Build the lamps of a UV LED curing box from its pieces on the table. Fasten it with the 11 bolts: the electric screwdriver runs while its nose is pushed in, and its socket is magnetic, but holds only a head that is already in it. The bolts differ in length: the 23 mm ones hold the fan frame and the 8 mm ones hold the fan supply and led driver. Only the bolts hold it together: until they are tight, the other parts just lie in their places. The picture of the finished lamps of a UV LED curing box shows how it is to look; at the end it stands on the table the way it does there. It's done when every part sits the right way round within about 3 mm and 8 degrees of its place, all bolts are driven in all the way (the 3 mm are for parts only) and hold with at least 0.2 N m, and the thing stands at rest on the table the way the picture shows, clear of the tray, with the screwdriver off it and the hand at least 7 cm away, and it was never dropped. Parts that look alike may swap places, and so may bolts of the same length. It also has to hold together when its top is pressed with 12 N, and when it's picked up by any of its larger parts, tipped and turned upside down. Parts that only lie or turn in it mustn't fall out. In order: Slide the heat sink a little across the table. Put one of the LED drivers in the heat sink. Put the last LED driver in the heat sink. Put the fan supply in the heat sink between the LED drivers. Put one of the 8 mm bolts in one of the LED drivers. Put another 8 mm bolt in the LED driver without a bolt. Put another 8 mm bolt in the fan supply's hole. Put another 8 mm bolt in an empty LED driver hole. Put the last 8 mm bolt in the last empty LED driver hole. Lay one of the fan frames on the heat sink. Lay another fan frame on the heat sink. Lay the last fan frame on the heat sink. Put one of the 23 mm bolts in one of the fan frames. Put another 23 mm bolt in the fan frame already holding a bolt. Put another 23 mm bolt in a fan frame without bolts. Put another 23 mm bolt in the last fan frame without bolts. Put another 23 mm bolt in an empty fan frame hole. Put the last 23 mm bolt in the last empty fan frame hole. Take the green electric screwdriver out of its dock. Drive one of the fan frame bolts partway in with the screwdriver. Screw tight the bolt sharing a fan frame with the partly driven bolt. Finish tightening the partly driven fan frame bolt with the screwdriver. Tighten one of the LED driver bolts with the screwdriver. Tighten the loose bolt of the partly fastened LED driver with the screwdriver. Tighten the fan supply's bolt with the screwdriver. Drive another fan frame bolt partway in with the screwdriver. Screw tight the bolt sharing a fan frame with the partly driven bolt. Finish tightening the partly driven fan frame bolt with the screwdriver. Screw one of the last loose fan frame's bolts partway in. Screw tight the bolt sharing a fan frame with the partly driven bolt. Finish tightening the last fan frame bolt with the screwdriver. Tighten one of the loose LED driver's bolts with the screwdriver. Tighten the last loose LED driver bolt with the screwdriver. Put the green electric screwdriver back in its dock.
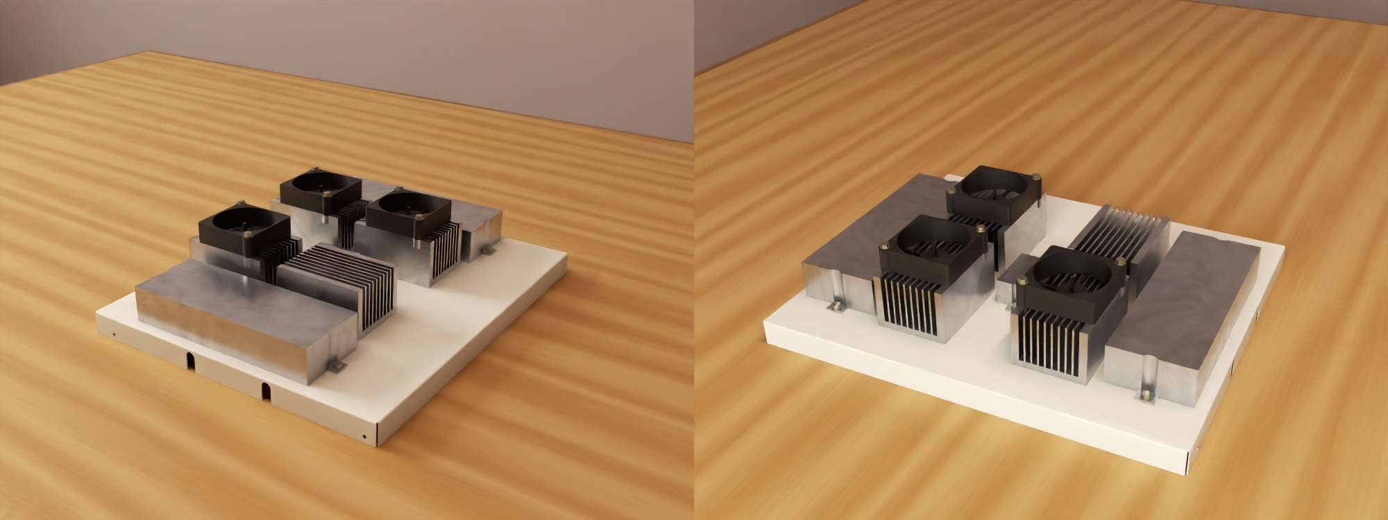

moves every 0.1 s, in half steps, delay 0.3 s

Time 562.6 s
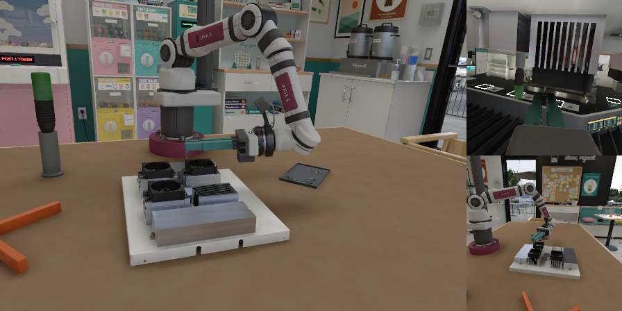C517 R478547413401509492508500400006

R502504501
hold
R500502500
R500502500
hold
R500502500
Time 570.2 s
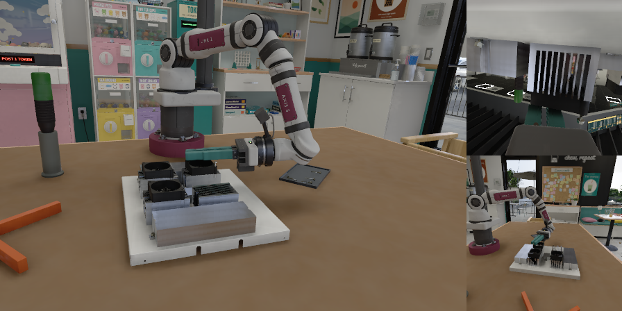C517 R478552413401508491509500400006

hold
hold
hold
hold
hold
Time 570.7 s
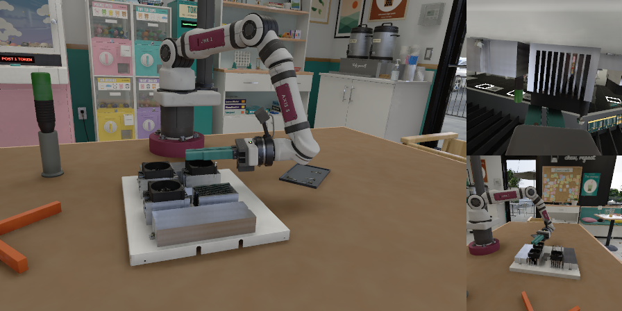C517 R478552413401508491509500400006

hold
hold
hold
hold
hold
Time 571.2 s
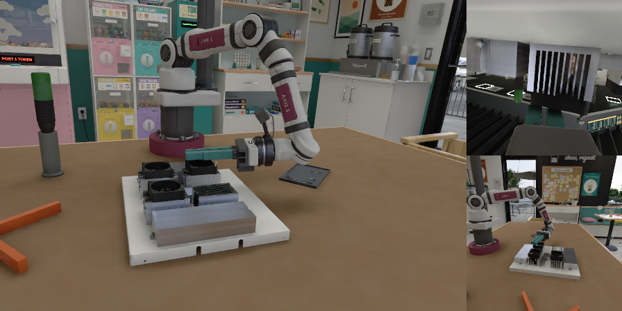C517 R478552413401508491509500400006

hold
hold
hold
hold
hold
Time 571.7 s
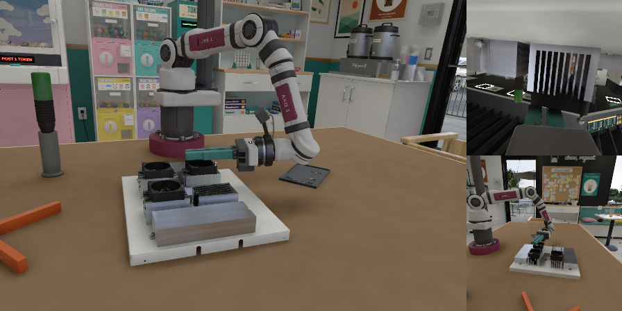C517 R478552413401508491509500400006

hold
R500500500
R500498500
hold
R500498500
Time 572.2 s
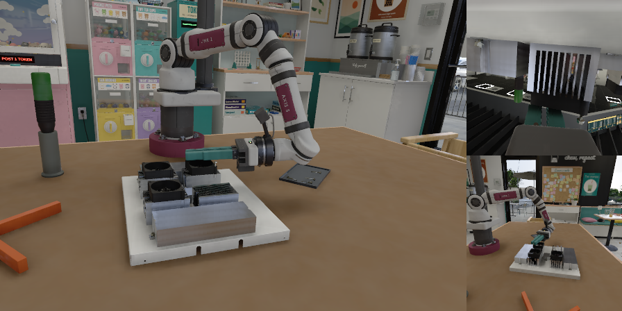C517 R478552413401508491509500400006

hold
R500500500
R500502500
R500504500
hold
